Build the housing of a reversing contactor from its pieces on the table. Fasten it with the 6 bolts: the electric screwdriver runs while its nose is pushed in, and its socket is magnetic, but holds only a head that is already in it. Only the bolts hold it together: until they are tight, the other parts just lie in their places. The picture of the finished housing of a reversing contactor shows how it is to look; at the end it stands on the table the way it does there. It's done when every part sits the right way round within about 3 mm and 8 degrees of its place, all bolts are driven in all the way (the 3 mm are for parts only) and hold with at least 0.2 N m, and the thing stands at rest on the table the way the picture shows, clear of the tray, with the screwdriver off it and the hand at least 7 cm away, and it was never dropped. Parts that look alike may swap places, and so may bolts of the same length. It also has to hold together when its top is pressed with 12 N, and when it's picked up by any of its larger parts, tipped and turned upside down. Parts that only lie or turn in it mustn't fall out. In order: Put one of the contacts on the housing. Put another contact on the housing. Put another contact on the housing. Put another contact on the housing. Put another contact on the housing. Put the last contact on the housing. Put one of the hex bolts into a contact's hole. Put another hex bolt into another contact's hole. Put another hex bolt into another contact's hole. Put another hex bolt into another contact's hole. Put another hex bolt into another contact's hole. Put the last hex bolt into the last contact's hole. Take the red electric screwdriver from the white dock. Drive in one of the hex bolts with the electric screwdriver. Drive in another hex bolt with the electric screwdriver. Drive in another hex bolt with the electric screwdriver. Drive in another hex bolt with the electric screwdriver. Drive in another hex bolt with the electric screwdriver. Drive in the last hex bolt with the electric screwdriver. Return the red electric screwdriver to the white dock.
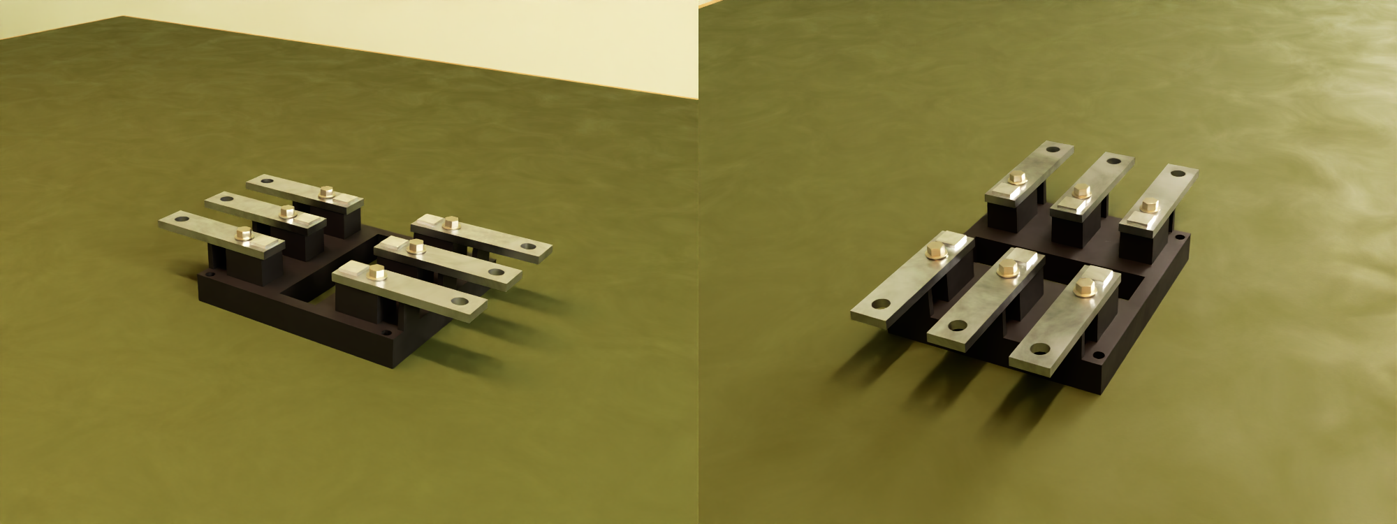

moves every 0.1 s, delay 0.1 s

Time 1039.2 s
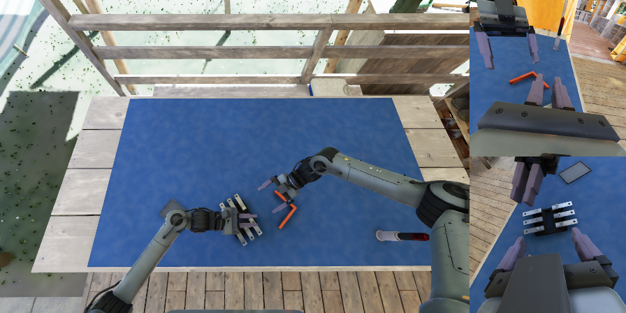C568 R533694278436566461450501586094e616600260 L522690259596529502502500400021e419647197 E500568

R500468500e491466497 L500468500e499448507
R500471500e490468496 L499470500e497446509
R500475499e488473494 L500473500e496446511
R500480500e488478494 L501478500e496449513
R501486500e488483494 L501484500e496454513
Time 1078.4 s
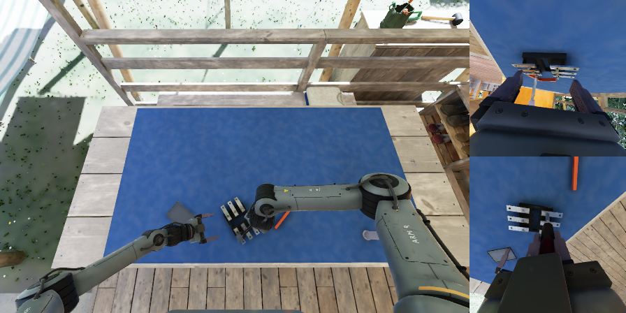C569 R521711259500600501576500436027e589613266 L475739256572567517476500597094e387634213 E500568

R500504500
R500503500
R500502500
R501504500
R501505500
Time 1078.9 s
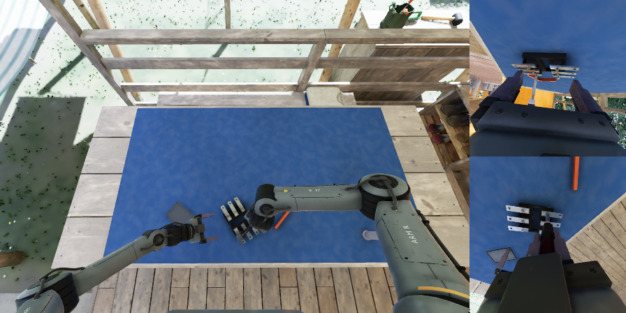C569 R521712259500600501577501436027e589613266 L475739256572567517476500597094e387634213 E500568

hold
R501504500
hold
R501503500
R501504500
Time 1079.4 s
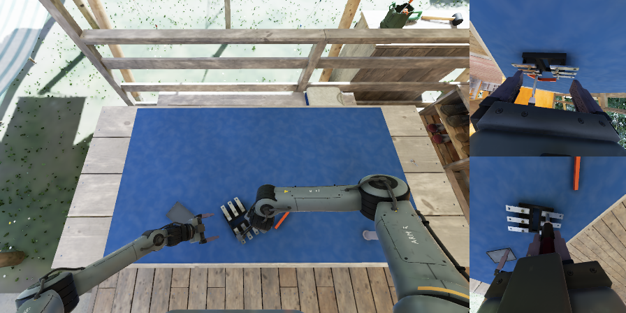C569 R521713259499600501577501436027e589614265 L475739256572567517476500597094e387634213 E500568

R501505500
R501505500
hold
R501504500
R501505500
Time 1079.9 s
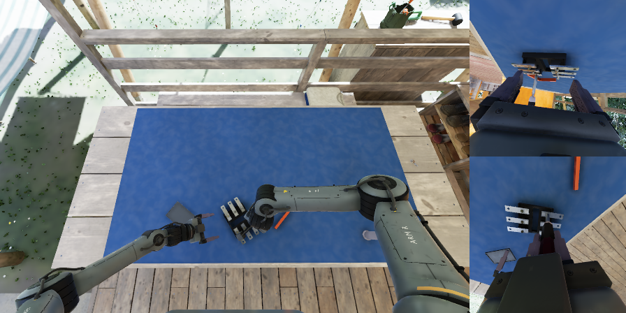C569 R521714259500600500577500436027e589614265 L475739256572567517476500597094e387634213 E500568

hold
R501505499
hold
R501505500
R501506500
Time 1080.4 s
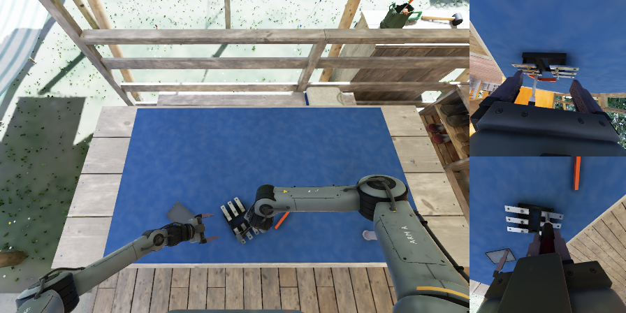C569 R521714259500600500577500436027e589614265 L475739256572567517476500597094e387634213 E500568

hold
hold
hold
hold
hold
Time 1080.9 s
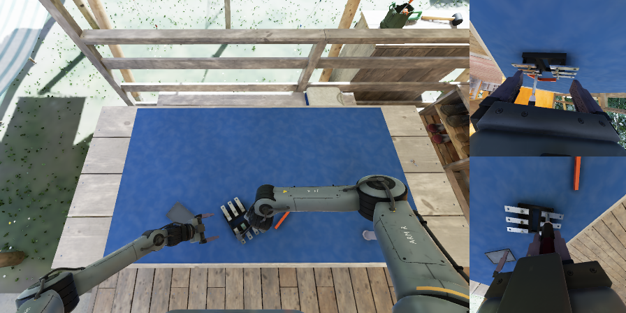C569 R521715259500600500577500436027e588614265 L475739256572567517476500597094e387634213 E500568

R501505500
R501506500
hold
hold
hold
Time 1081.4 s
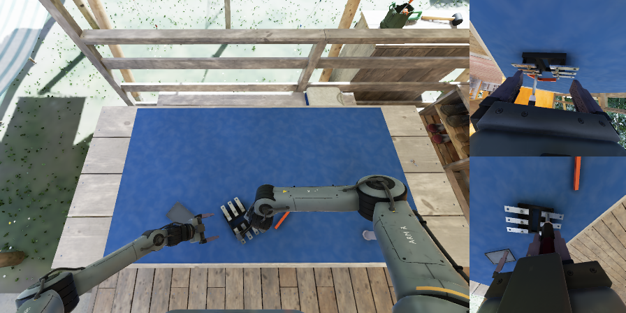C569 R521715259500600500577500436027e588614265 L475739256572567517476500597094e387634213 E500568

hold
hold
R501505499
hold
R501505500
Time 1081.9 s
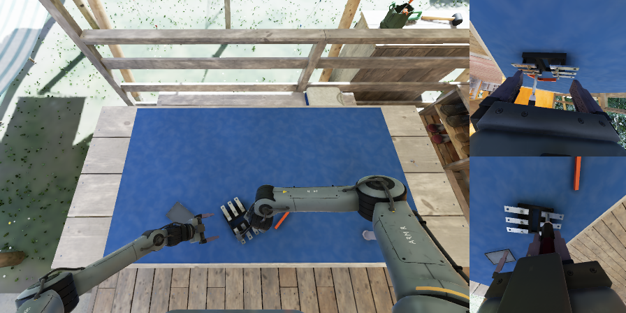C569 R521715259500600500577500436027e588615265 L475739256572567517476500597094e387634213 E500568

hold
hold
R502505500
hold
Re489486515
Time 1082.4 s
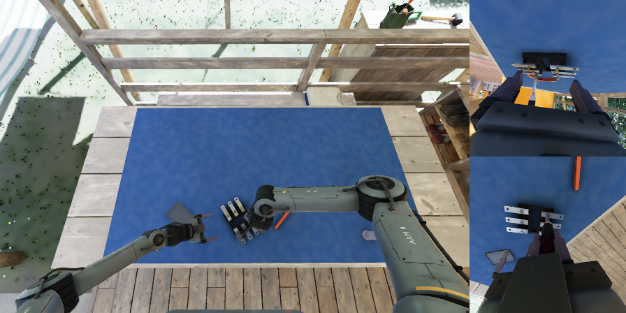C569 R521715259500600500577500436027e588615265 L475739256572567517476500597094e387634213 E500568

hold
R501505500
hold
hold
hold
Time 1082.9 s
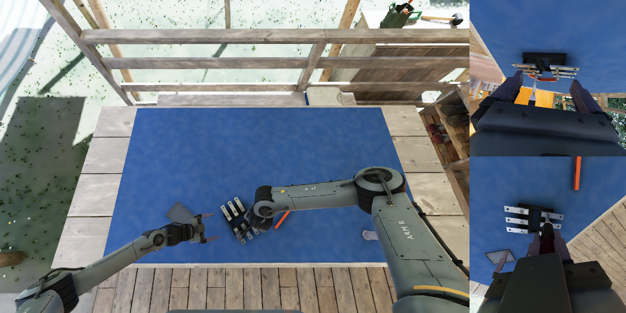C569 R521715259500600500577500436027e586610269 L475739256572567517476500597094e387634213 E500568

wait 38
R501504500
R501501500
R501499500
R501495500
R501492499
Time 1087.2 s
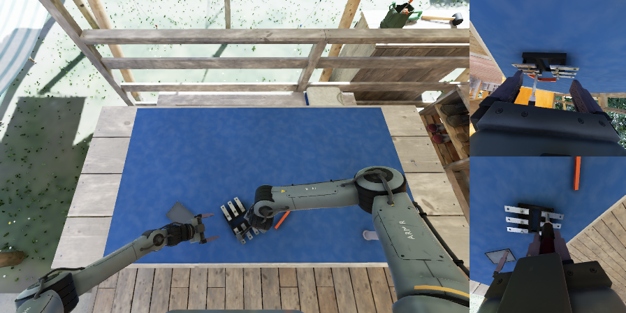C568 R522718265500600500578501438027e587614277 L476743261572567519474500597094e390637215 E500568

R498488498
R495484497
R486487493
R479493488
R480500488
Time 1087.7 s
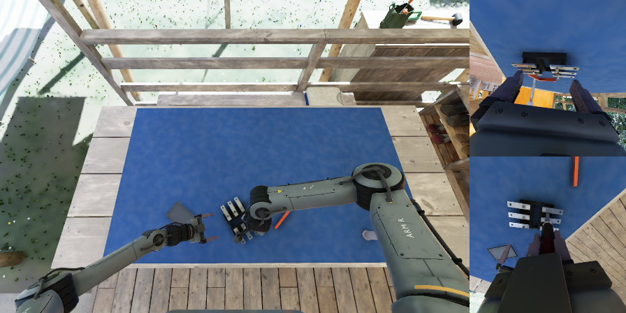C569 R517708256500600501576500436027e584609271 L475739256572567517476500597094e387634213 E500568

R487505492
R495505496
R499503499
hold
hold
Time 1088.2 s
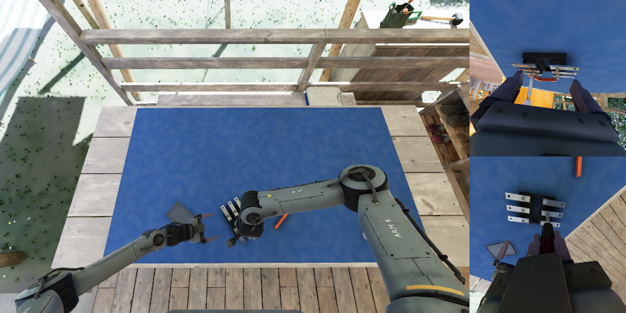C569 R512710254500600501576500435027e578612271 L475739256572567517476500597094e387634213 E500568

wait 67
R500500500
hold
R500501500
R500501500
hold
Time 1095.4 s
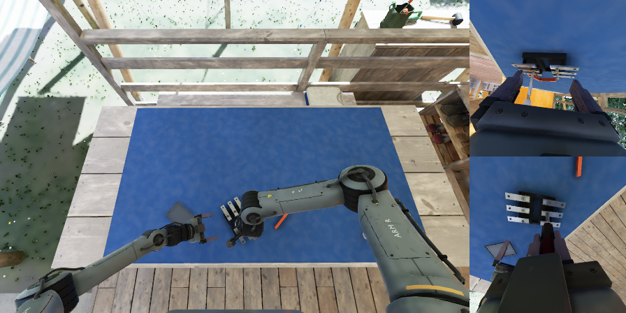C569 R512711253500600501576500435027e578612271 L475739256572567517476500597094e387634213 E500568

R500500500
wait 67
R500502500
R500504500
R500504500
R500504500
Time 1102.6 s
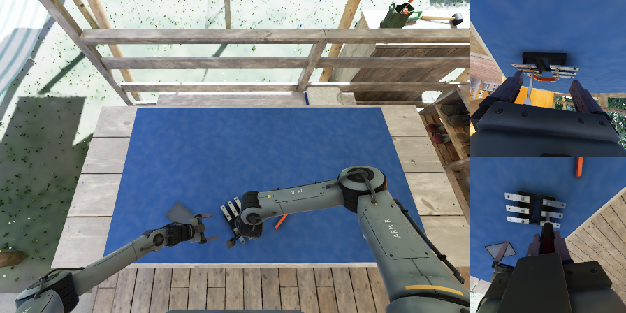C569 R512712253500600501576500436027e577612271 L475739256572567517476500597094e387634213 E500568

R500504499
R500504500
R500504500
R501504500
R501504500
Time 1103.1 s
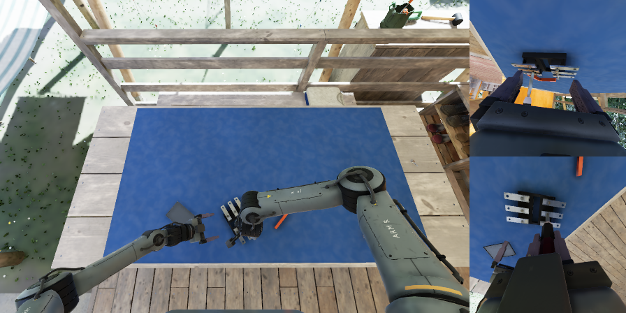C569 R511713253500600500576500436027e577613270 L475739256572567517476500597094e387634213 E500568

R501504499
R501504500
R501504500
R501505500
hold
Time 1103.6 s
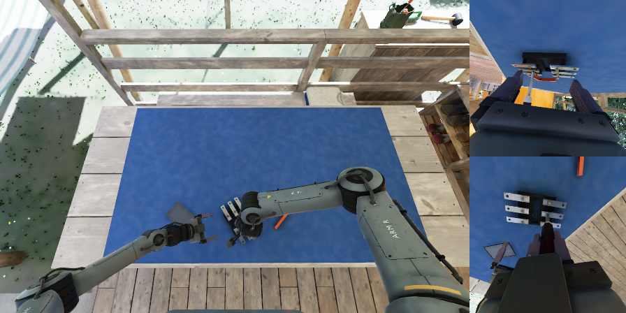C569 R512714254500600501576500436027e577613270 L475739256572567517476500597094e387634213 E500568

R501505499
hold
R501505500
R501506500
hold
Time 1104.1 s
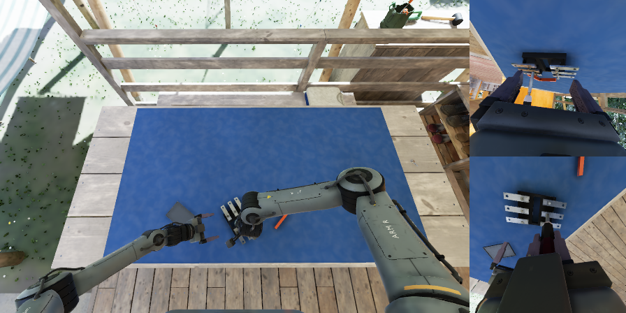C569 R512714253500600501577500436027e577613270 L475739256572567517476500597094e387634213 E500568

hold
hold
hold
R501506499
hold
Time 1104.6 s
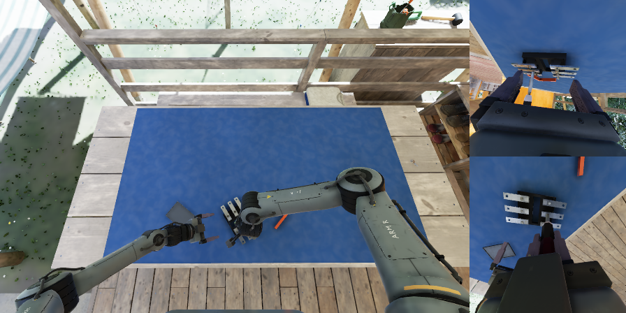C569 R512714254500600500577500436027e577613270 L475739256572567517476500597094e387634213 E500568

hold
hold
hold
R501506500
hold
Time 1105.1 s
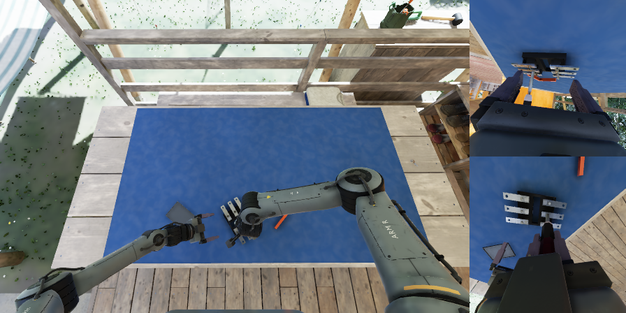C569 R511715253500600501577500436027e577614270 L475739256572567517476500597094e387634213 E500568

hold
R501505499
hold
R501505499
R501506499
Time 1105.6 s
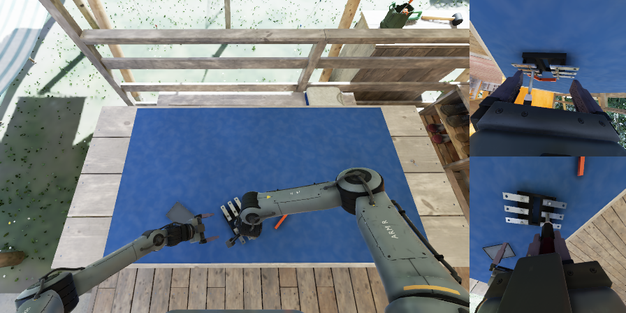C569 R511715254500600501577500436027e577614270 L475739256572567517476500597094e387634213 E500568

hold
hold
hold
R501505500
hold
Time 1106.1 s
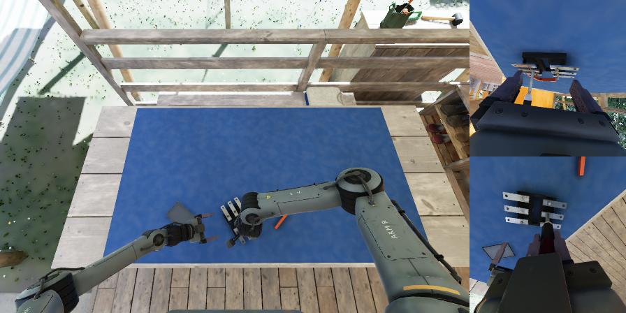C569 R511715253500600501577500436027e577614270 L475739256572567517476500597094e387634213 E500568

hold
Re487485513
hold
hold
hold
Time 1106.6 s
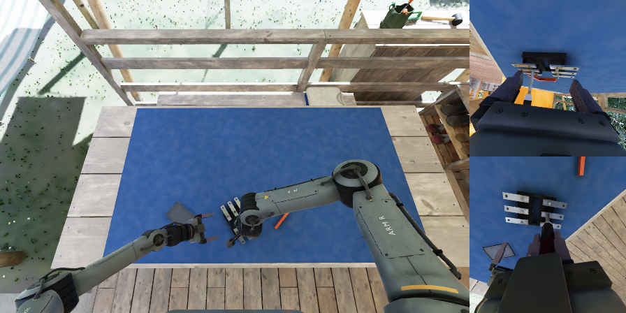C569 R511715254500600500577500436027e573609274 L475739256572567517476500597094e387634213 E500568

hold
hold
hold
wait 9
R502503501
R502500501
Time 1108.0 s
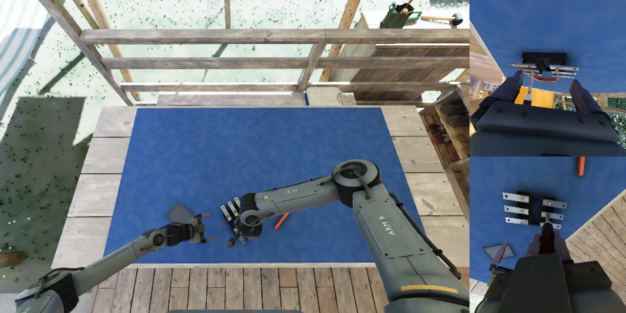C569 R511715253500600501577500436027e573609274 L475739256572567517476500597094e387634213 E500568

R502497501
R501494501
R499490500
R494484498
R488485493
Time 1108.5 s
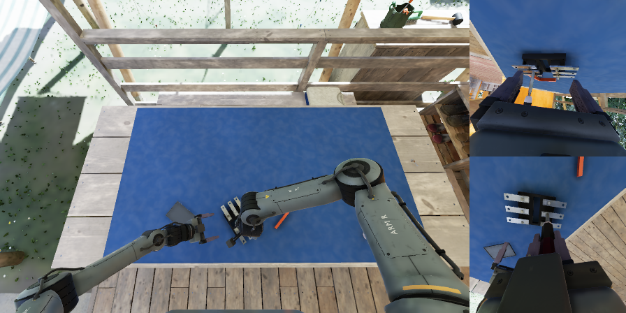C568 R513716260500600501578501438027e575612282 L476743261572567519474500597094e390637215 E500568

R479490488
R477496486
R483501490
R493503496
R499502500
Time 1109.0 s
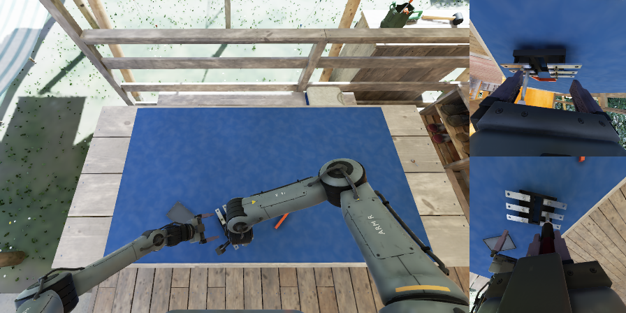C568 R504714254500600500578500438027e566614282 L476743261572567519474500597094e390637215 E500568

hold
R499498501
hold
hold
hold
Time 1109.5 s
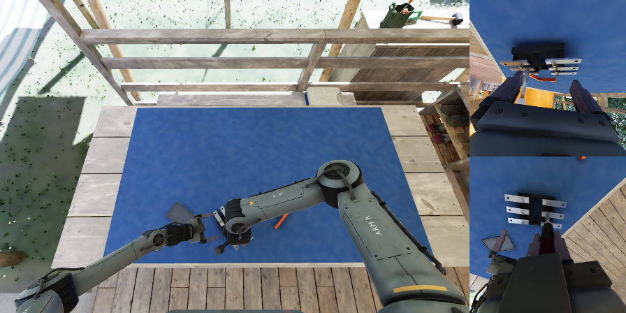C568 R504715253501600500578500438027e565615281 L476743261572567519474500597094e390637215 E500568

hold
hold
hold
hold
hold
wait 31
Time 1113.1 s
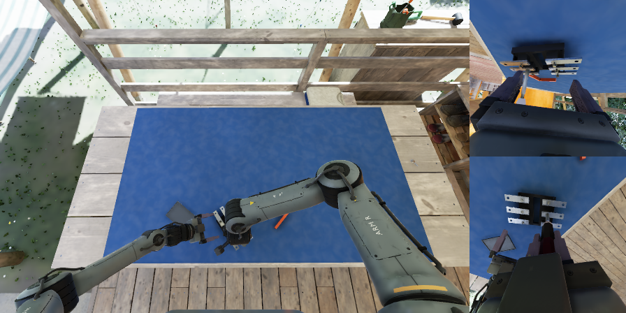C568 R504715254501600500578500438027e565615281 L476743261572567519474500597094e390637215 E500568

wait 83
R501498501
R501499501
R501500500
R500500500
R499499500
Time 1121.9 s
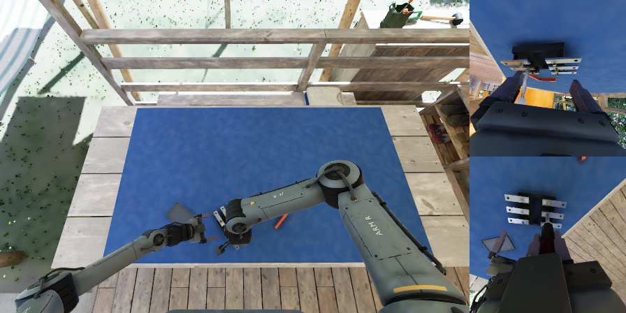C568 R505716253501600500578500438027e566615281 L476743261572567519474500597094e390637215 E500568

R499500500
R499500500
R499500501
R500501501
R502502499
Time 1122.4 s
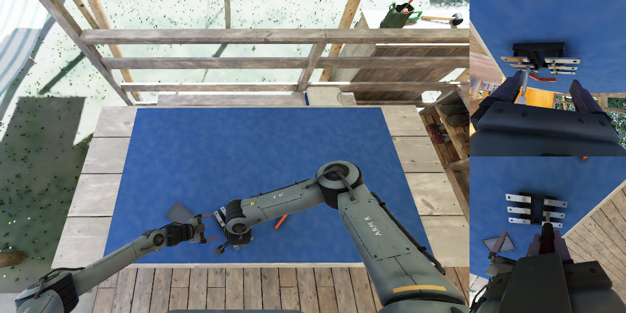C569 R502713248500600501576501435027e564611274 L475739256572567517476500597094e387634213 E500568

R501502500
hold
R500502500
R500502500
hold
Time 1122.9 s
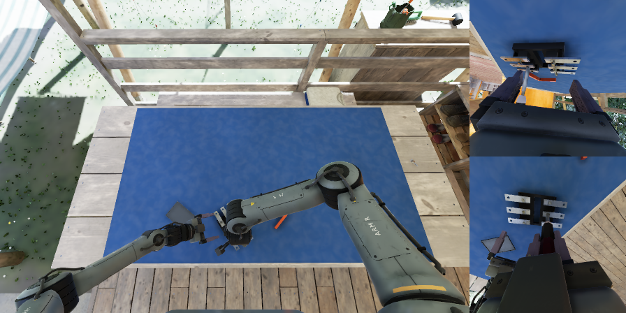C569 R502713248500600501576500436027e564612273 L475739256572567517476500597094e387634213 E500568

hold
hold
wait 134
R500501500
R500500500
R501498501
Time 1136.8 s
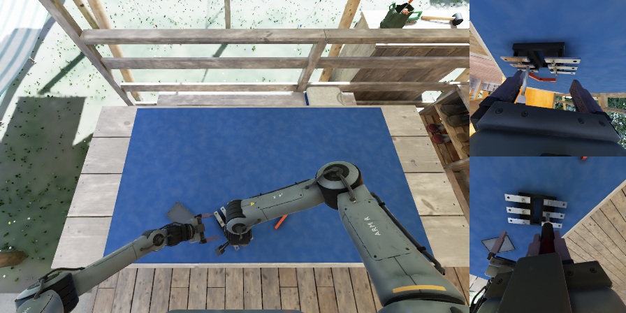C568 R504717253500600501578500438027e565616281 L476743261572567519474500597094e390637215 E500568

R500497501
R500495500
R500492499
R501490500
R500490501
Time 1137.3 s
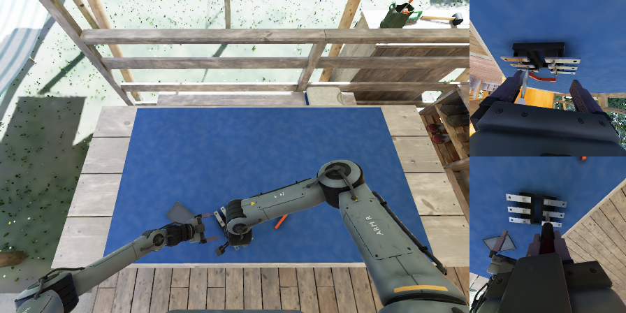C568 R505714253500600501578501438027e566615281 L476743261572567519474500597094e390637215 E500568

R499492501
R500495501
hold
hold
hold
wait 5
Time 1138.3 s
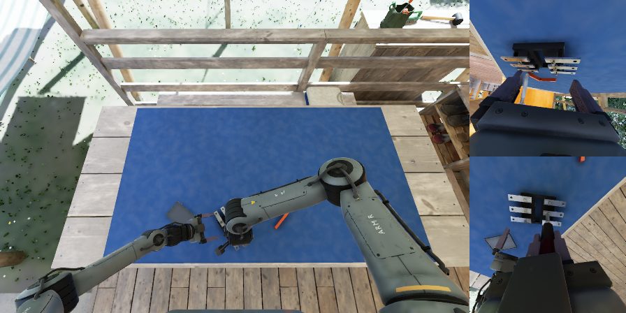C568 R505712254500600501578500438027e566613282 L476743261572567519474500597094e390637215 E500568

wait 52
L500500500501501500460
L500500499502502500460
L501499498507506501460
L502499496515512501500
L504499494521518501460
L505499493525521502460
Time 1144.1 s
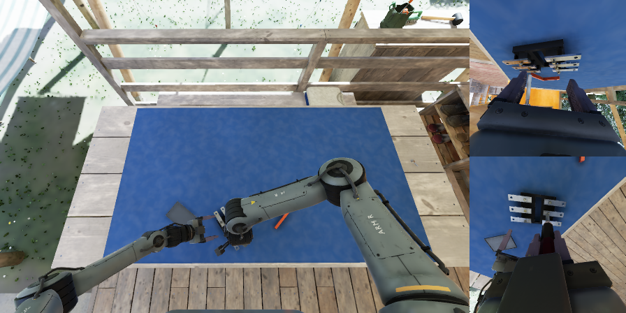C568 R505712254500600501578500438027e566613282 L477743260573565520484488598073e389637216 E500568

L505498495528522502465
L505498493529522502500
L505498493530521502500
L505499493530520503500
L506499493530520503500
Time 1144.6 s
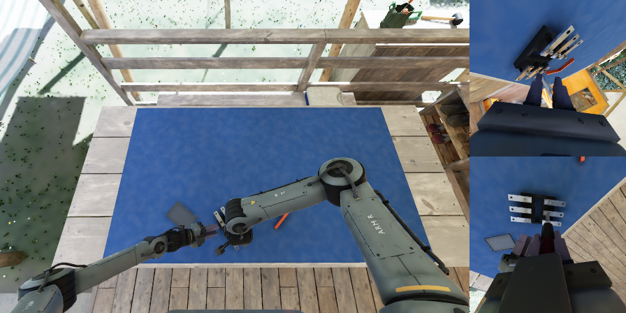C568 R505712254500600501578500438027e566613282 L480742256579557521523440576023e389637218 E500568

L506498493530520503500
L506498493531519503500
L505499493531519502500
L504499493532518502500
L504498493532517503500
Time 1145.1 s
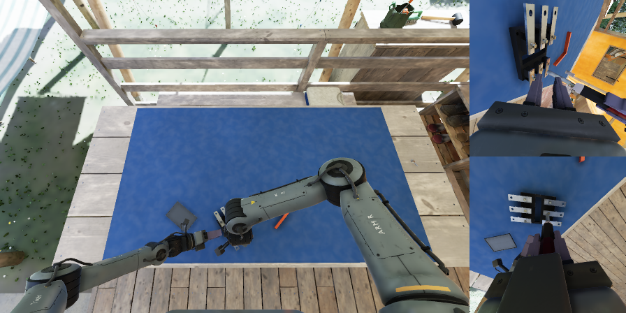C568 R505712254500600501578500438027e566613282 L483741252584549521546413517023e391638221 E500568

L505498492532516503500
L505499494533516503500
L505499494533515503500
L504499494533514503500
L504499494533514503500
